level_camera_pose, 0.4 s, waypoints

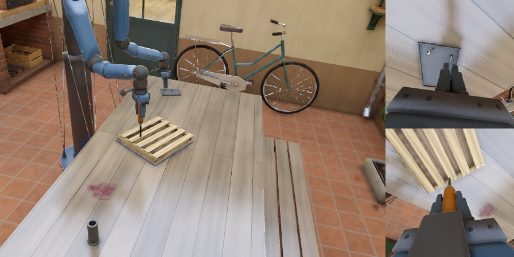R -173 827 1391, 2 100 3, 56 1 -83, 30. L -86 1021 2164, 14 99 2, -19 0 98, 7. Base. Camera 1065, 6 54 84, 99 -12 0
R457707598502600503556501417030 L479755791514599502481500598007 B500500500

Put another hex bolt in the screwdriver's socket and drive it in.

R455708595500600500559500420001 L478755791514599503481500598009
